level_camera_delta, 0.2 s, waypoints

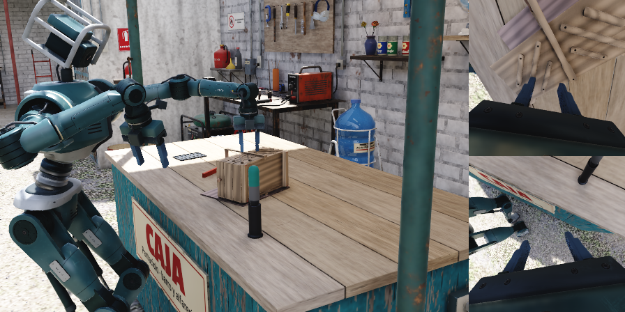R -234 325 1281, 14 94 31, 90 1 -43, 70. L 42 404 1748, 0 100 0, 100 0 4, 45. Base. Camera 599, -1 24 97, 100 3 0

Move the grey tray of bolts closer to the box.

R500500500 L500489497500500500500 B500500500
